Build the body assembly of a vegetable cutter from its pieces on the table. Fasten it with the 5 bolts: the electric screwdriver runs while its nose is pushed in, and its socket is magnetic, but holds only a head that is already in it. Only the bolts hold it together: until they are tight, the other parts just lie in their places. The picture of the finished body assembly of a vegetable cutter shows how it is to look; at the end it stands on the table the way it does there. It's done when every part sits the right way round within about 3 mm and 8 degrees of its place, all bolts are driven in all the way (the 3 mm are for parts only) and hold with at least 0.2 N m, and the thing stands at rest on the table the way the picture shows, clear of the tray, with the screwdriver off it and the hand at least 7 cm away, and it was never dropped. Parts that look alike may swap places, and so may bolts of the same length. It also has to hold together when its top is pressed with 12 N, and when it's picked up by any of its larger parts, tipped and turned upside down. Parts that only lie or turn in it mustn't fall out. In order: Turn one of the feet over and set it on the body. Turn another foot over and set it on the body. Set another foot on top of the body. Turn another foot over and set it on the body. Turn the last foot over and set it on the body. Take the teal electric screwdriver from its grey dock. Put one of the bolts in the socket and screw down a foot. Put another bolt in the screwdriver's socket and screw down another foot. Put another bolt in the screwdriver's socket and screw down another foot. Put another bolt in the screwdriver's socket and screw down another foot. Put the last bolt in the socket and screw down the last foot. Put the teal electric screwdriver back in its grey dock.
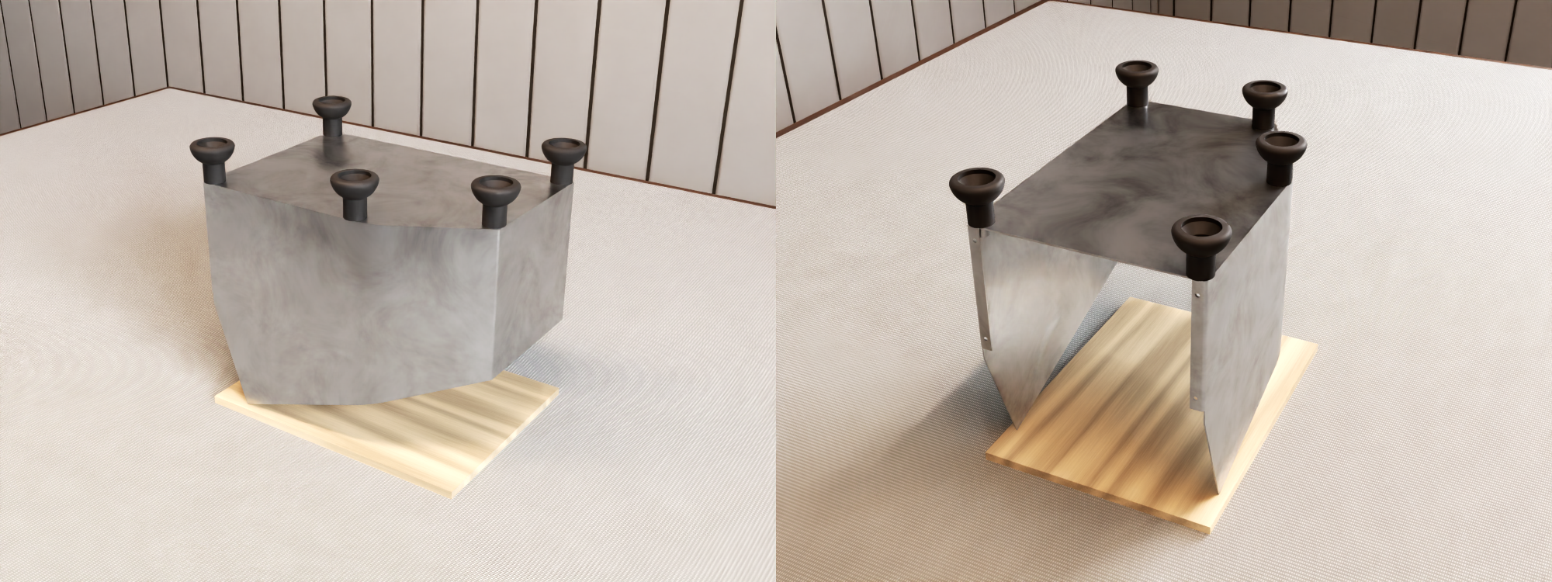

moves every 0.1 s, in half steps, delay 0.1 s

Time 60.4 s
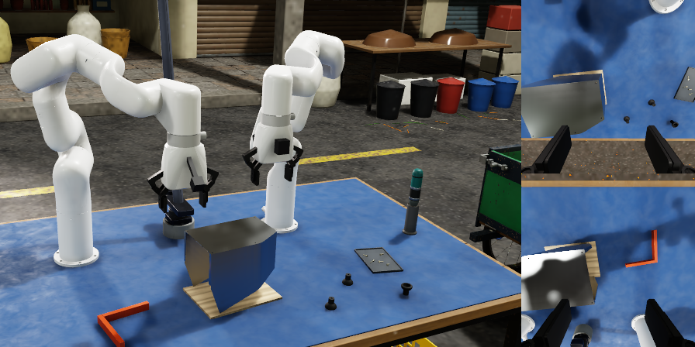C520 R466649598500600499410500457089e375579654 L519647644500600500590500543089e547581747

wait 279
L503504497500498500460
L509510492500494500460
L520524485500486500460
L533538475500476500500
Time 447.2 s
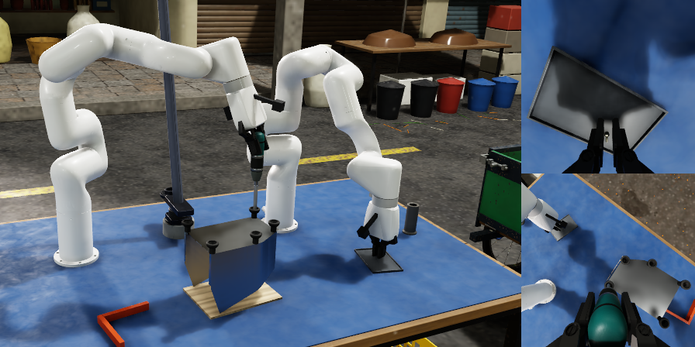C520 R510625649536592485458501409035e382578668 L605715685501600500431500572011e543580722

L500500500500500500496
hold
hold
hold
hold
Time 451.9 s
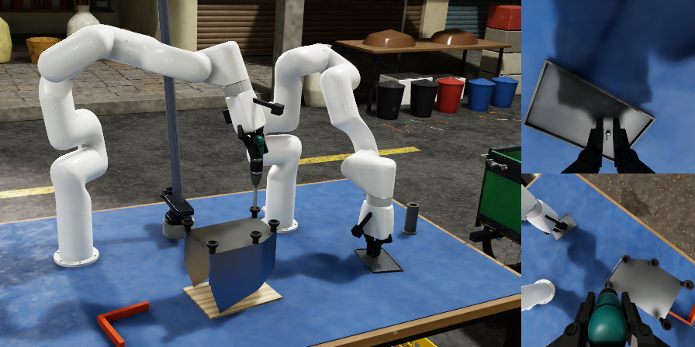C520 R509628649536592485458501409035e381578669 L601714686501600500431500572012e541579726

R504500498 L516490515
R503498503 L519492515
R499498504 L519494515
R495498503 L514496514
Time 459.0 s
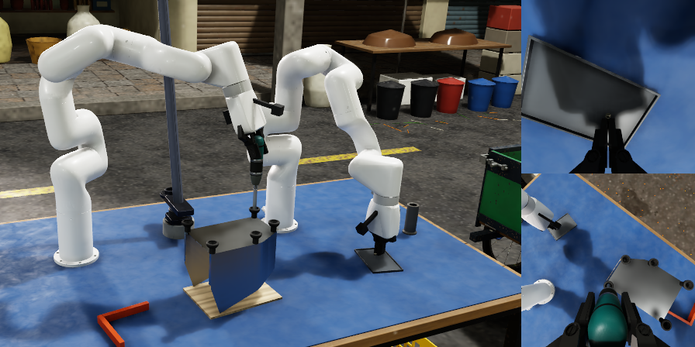C520 R509628649536592485458501409035e381578668 L606715690500600500438500579001e543580723

hold
hold
hold
hold
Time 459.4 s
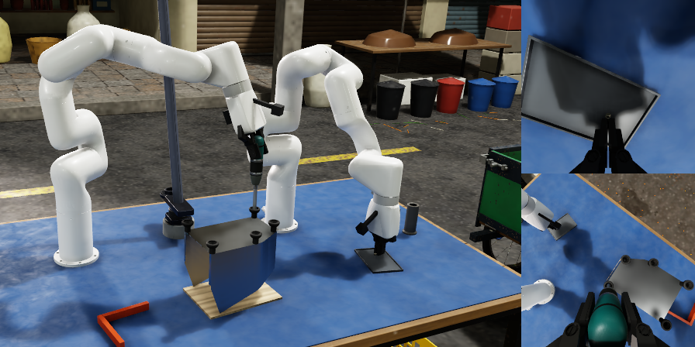C520 R509628649536592485458501409035e381578668 L606715690500600500438500579001e543580723

hold
hold
hold
hold
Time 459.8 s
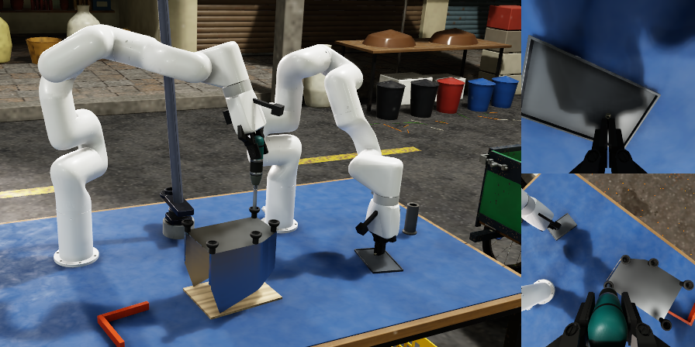C520 R509628649536592485458501409035e381578668 L606715690500600500438500579001e543580723

hold
hold
hold
hold
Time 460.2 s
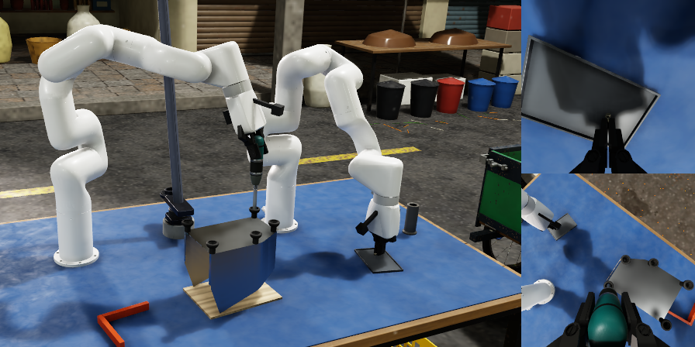C520 R509628649536592485458501409035e381578668 L606715690500600500438500579001e543580723

hold
hold
hold
hold
hold
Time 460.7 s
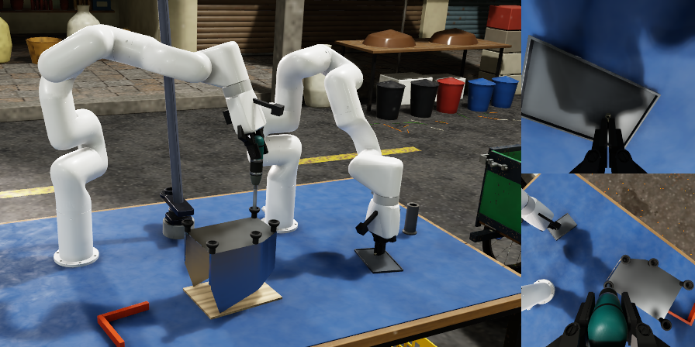C520 R509628649536592485458501409035e381578668 L606715690500600500438500579001e543580723

hold
hold
hold
hold
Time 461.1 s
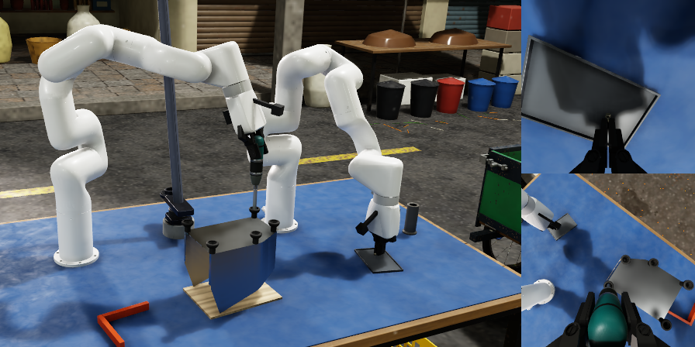C520 R509628649536592485458501409035e381578668 L606715690500600500438500579001e543580723

hold
hold
hold
hold
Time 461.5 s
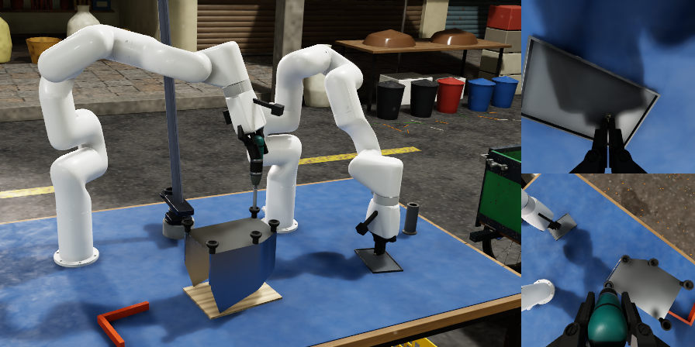C520 R509628649536592485458501409035e381578668 L606715690500600500438500579001e543580723

hold
L499502502
L499498502
L497486500
L498466499
L495444491500504503500
L479430478502510507500
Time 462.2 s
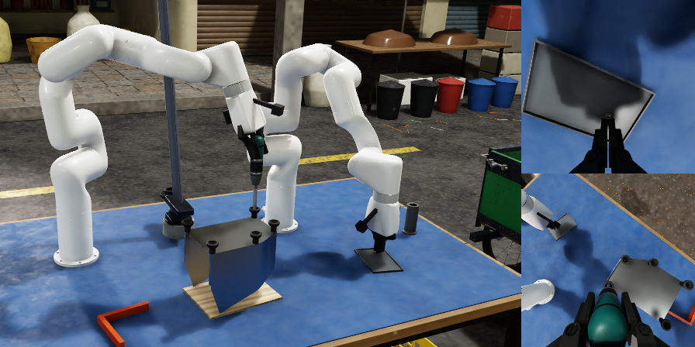C520 R509628649536592485458501409035e381578668 L606713690500600500439500579001e542579727

L463424460504516511500
L443426444506522518500
L430432434505526522500
L425436427504528524500
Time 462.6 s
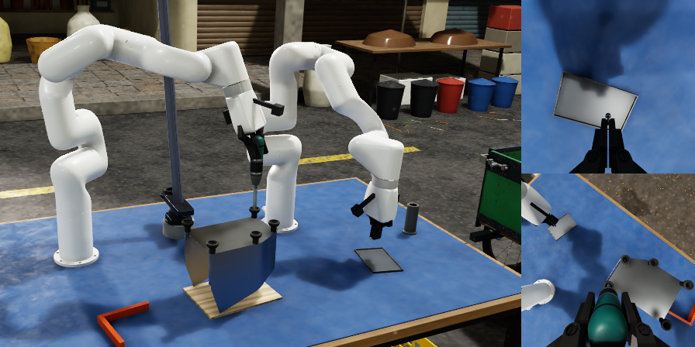C520 R509628649536592485458501409035e381578668 L599698683494600502447495585001e536578739

L428436427504528524500
L426434423503528525500
L426436423503526525500
L425438424501526527500
